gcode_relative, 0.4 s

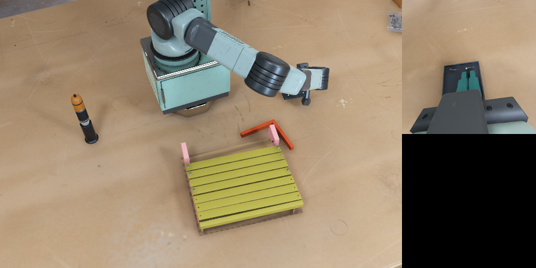R 56 404 21, -76 10 -64, 13 99 0, 7. Camera 1105 -281 1219, -60 17 -78, 33 94 -5

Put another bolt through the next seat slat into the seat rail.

G91 G1 X0.0 Y0.0 Z0.0 A0.0 B0.0 C0.0 S3.4
